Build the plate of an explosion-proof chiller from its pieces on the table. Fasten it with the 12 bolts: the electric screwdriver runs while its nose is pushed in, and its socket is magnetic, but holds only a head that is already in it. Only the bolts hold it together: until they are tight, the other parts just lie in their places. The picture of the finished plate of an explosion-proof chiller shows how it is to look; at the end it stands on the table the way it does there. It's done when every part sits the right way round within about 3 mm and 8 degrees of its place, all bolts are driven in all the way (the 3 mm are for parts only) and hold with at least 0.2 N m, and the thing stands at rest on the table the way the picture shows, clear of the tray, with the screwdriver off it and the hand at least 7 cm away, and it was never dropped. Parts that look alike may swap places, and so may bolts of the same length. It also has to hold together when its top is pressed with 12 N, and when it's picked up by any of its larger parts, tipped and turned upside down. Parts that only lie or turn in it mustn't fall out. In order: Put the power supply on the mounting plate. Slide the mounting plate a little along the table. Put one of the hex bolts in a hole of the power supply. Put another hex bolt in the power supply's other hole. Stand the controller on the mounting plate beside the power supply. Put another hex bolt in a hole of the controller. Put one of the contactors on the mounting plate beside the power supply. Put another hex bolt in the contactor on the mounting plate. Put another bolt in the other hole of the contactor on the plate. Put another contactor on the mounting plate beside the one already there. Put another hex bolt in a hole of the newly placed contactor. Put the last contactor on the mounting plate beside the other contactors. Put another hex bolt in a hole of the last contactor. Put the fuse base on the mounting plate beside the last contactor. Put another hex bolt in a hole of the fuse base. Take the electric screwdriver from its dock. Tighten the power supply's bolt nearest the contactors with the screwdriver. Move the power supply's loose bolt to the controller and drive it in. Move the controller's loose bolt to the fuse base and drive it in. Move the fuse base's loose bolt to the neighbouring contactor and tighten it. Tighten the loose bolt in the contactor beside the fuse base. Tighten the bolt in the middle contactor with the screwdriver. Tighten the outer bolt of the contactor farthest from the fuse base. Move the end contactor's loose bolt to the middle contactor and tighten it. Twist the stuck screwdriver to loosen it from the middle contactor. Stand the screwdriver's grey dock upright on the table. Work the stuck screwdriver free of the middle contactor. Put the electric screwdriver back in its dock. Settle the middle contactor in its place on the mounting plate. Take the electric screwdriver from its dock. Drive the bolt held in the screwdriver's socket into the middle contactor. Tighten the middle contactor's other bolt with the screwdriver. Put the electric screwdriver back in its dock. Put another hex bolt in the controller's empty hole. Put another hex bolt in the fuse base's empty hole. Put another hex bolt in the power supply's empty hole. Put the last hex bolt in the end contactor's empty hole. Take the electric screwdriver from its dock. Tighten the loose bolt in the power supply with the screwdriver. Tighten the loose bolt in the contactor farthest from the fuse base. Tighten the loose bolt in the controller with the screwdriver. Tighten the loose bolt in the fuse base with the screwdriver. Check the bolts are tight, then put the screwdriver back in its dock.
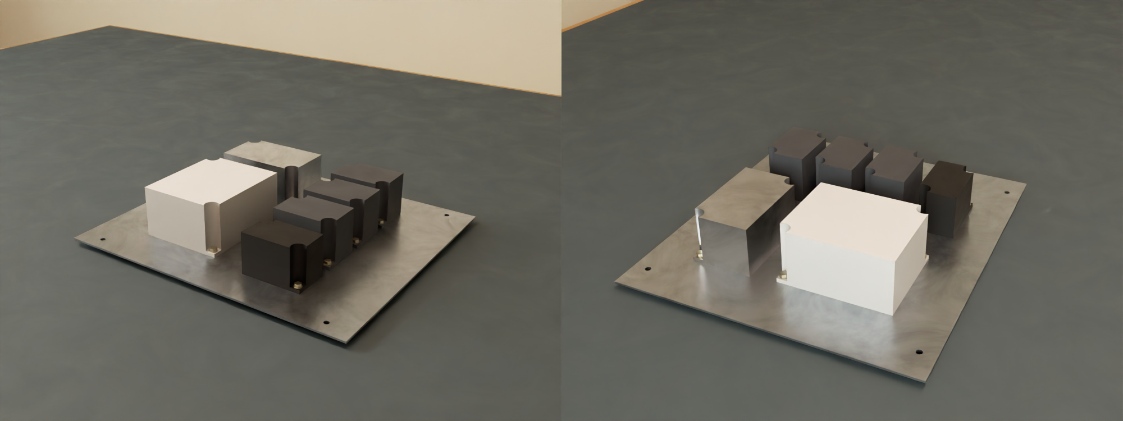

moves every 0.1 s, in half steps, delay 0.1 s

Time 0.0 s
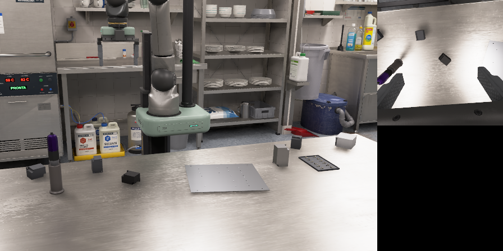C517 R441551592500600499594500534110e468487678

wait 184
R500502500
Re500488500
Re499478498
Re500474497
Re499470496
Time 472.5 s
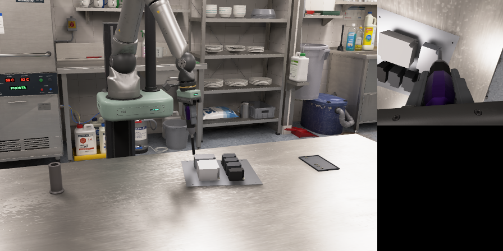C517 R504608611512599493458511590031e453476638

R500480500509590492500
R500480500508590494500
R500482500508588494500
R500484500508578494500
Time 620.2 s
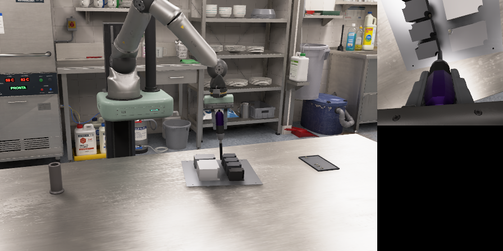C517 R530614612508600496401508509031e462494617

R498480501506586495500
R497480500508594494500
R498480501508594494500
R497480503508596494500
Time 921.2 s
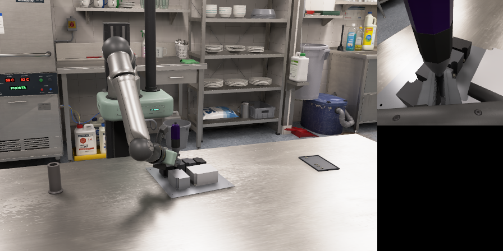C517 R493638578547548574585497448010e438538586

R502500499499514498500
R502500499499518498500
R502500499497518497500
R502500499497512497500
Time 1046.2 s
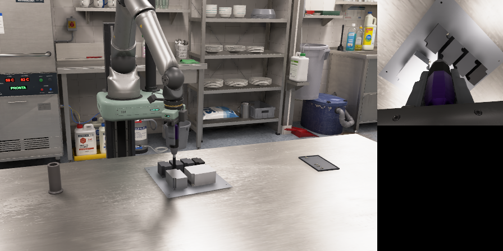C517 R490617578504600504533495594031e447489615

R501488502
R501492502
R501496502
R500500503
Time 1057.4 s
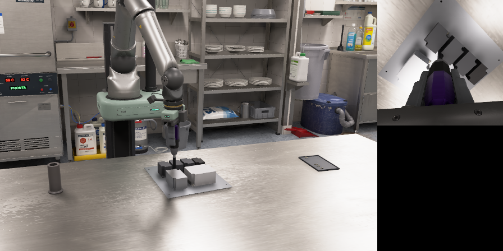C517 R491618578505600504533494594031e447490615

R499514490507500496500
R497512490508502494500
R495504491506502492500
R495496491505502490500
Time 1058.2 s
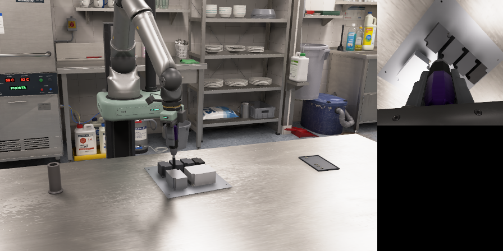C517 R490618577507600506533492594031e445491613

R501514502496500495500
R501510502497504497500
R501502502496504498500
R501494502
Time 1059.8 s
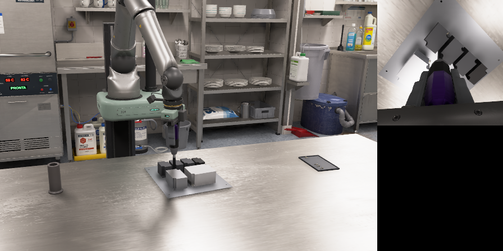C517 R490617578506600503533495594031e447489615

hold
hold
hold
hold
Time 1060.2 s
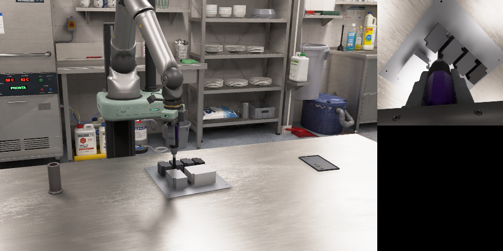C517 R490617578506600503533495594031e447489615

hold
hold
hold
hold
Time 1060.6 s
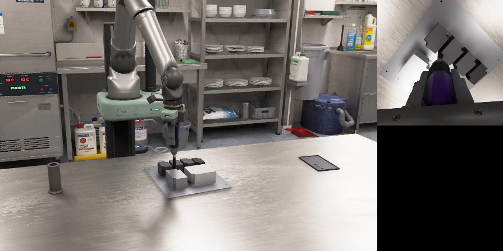C517 R490617578506600503533495594031e447489615

hold
hold
hold
R501498502
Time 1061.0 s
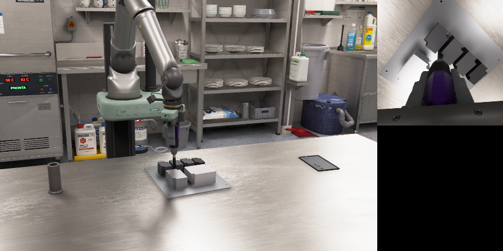C517 R490617578506600503533495594031e447489615

R501494502
R501490502
R500486503
hold
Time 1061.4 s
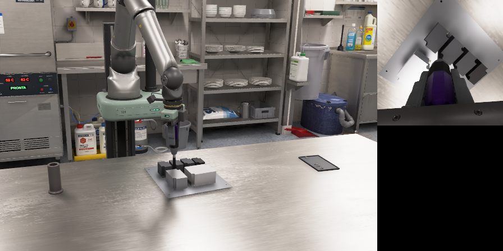C517 R490617578506600503533495594031e446489616

hold
hold
hold
hold
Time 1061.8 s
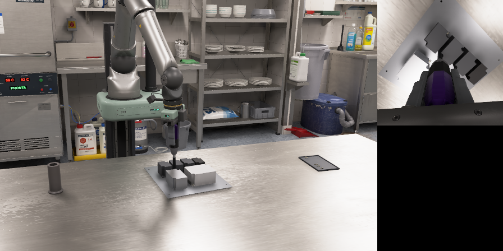C517 R490617578506600503533495594031e446489616

hold
hold
hold
hold
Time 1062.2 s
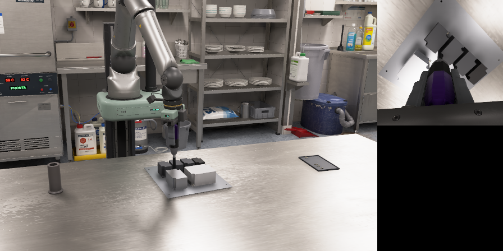C517 R490617578506600503533495594031e446489616

hold
hold
R501490502
R501494502
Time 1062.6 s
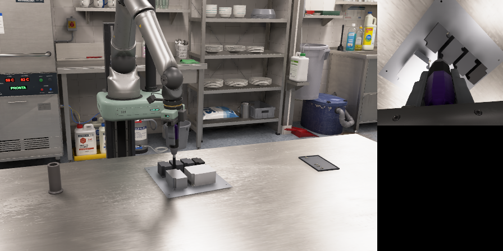C517 R490617578506600503533495594031e446489616

R501498502
R501500502
R501502502
hold
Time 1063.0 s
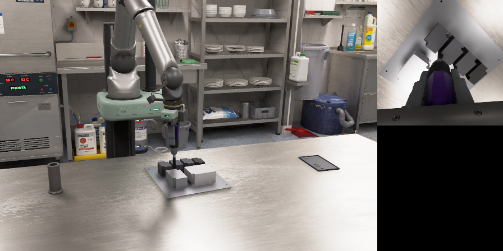C517 R490617578506600503533495594031e447489615

hold
hold
hold
hold
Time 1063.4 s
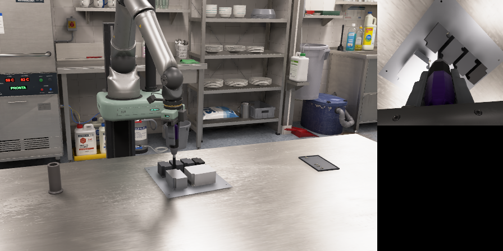C517 R490617578506600503533495594031e447489615

hold
hold
hold
hold
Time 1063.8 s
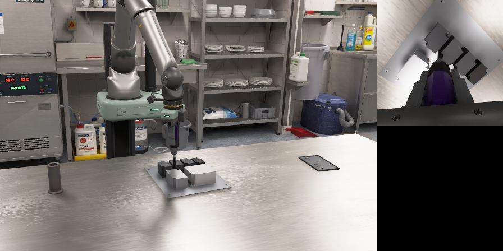C517 R490617578506600503533495594031e447489615

hold
hold
hold
hold
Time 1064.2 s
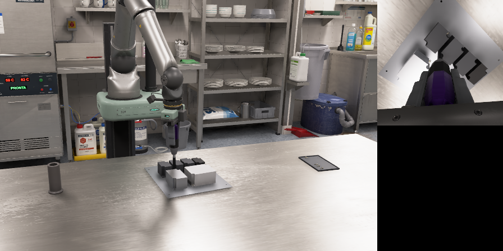C517 R490617578506600503533495594031e447489615

hold
hold
hold
hold
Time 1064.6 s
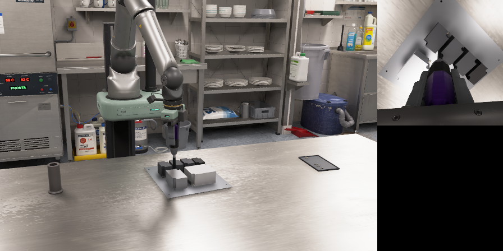C517 R490617578506600503533495594031e447489615

hold
hold
hold
hold
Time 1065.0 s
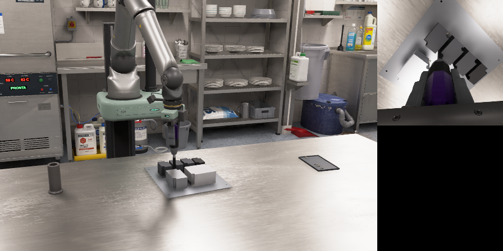C517 R490617578506600503533495594031e447489615

hold
hold
hold
hold
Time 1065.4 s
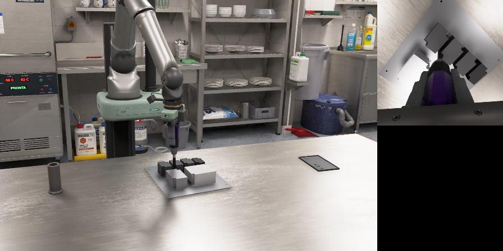C517 R490617578506600503533495594031e447489615

hold
hold
hold
hold
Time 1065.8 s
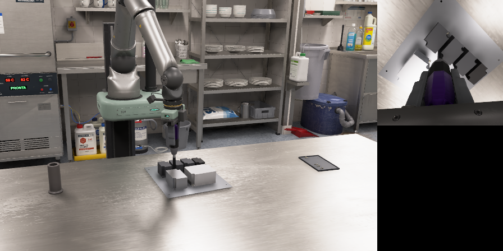C517 R490617578506600503533495594031e447489615

hold
hold
hold
hold
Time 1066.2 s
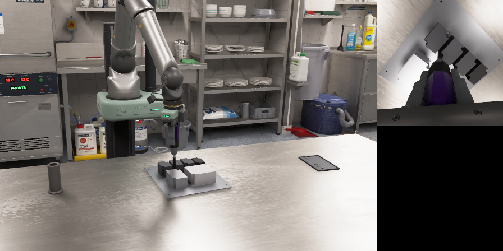C517 R490617578506600503533495594031e446489615

hold
hold
hold
hold
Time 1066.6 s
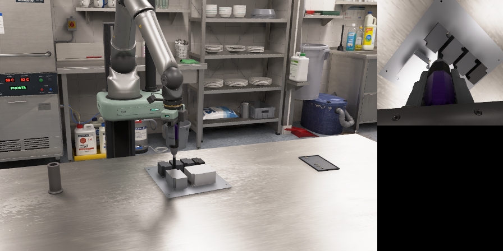C517 R490617578506600503533495594031e446489615

hold
hold
hold
hold
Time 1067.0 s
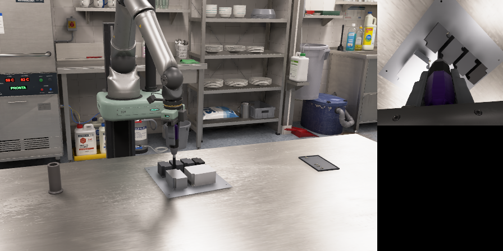C517 R490617578506600503533495594031e446489615

hold
hold
hold
hold
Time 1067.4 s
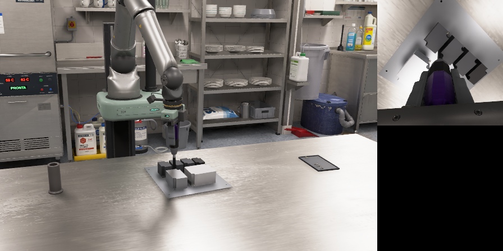C517 R490617578506600503533495594031e446489615

hold
R500502503499500498515
R500504503499500498507
R500502500
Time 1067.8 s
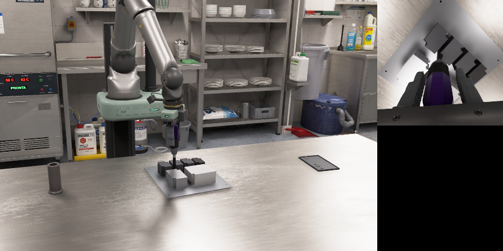C517 R491618578506600503533495594046e447489615

R499500498497500500500
R499498498498500501500
R500498500500500503500
hold
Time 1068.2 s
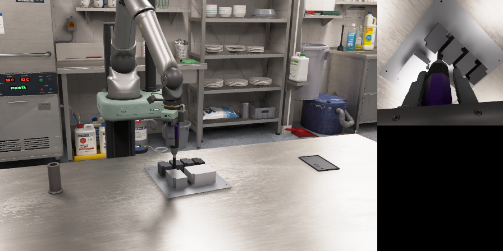C517 R490618578505600502533496594038e447489616

hold
R499500498500500500462
hold
R500500500
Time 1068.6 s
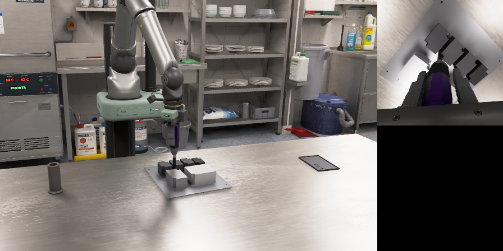C517 R490618578505600502533496594032e447489616

hold
hold
hold
hold
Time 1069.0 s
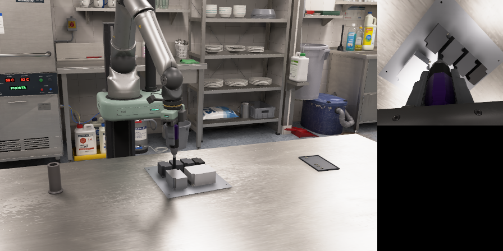C517 R490618578506600504533495594031e446489615

hold
hold
hold
hold
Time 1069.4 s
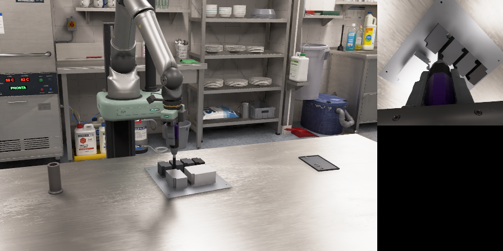C517 R490618578506600504533495594031e446489615

hold
hold
hold
hold
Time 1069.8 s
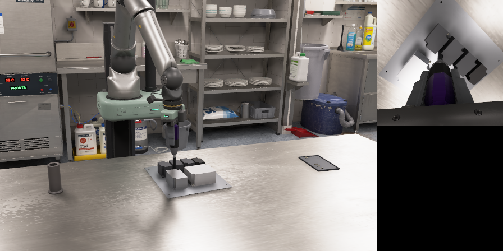C517 R490618578506600504533495594031e446489615

hold
hold
hold
hold
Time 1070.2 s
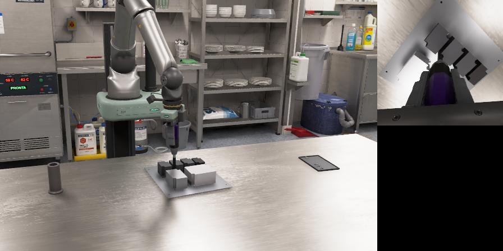C517 R490618578506600504533495594031e446489615

hold
hold
hold
hold
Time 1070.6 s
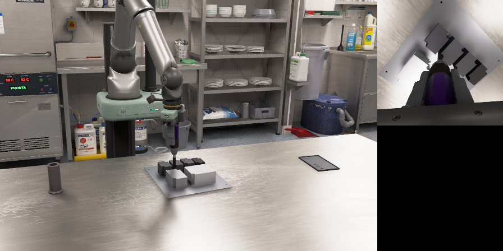C517 R490618578506600504533495594031e446489615

hold
R501502502497498503500
R501508502497494503500
R501514502497490503500
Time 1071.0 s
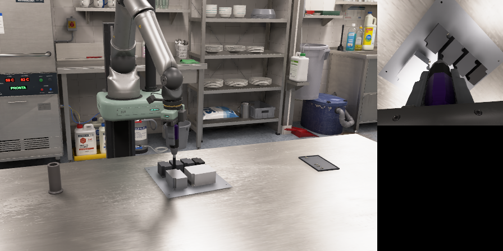C517 R490618578506600504532495595031e446490615

R501518502497488503500
R501520502497490503500
R500524503497492503500
R501528502498492501500
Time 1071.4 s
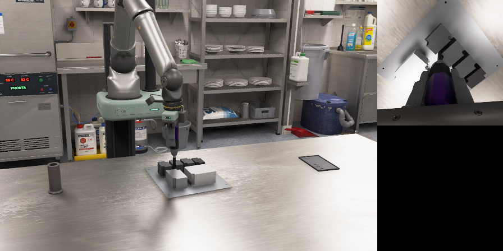C517 R490619578505600504524495597031e446491614

R500528500500496500500
R499528496503498500500
R499528493507500499500
R497530490509500498500
